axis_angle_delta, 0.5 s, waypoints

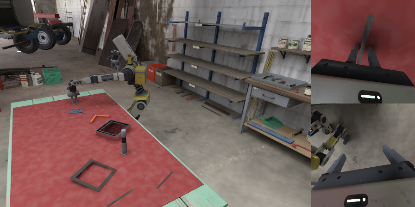R 299 -340 239, 0 0 -100, 71 -71 0, 110. L 606 224 12, 0 0 -100, -74 -67 0, 29. Base. Camera -336 2150 894, 4 -91 -40, -100 -6 3

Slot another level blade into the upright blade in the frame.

right position: 0.1 0.0 0.0; rotation: -0.23 0.97 -0.03 0.1
left position: 0.0 0.0 -0.6; rotation: 1.00 -0.03 -0.02 0.1; gripper: 0.8
base: 0.0 0.0 0.0
